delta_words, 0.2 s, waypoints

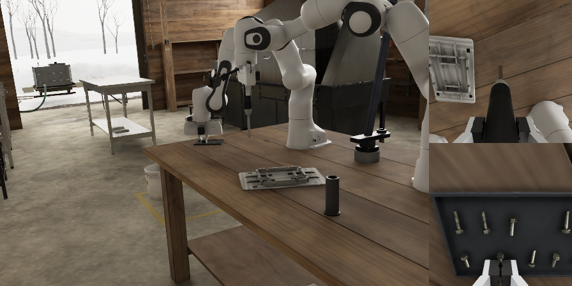R -87 504 2096, 0 100 0, 98 0 -21, 2. L 119 209 1673, -1 100 0, -11 0 99, 32. Camera 523, -2 24 97, 100 6 0

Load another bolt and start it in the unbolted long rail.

R right 0 tipaway 0 open 8 L up 1 close 31
